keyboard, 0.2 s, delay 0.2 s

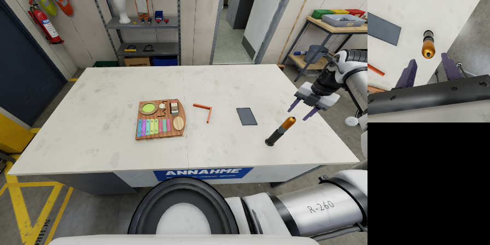R 488 432 388, 0 100 -1, 65 0 -76, 52. Base. Head 0 52. Camera 685, 0 79 62, 100 0 0

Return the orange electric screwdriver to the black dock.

> r3
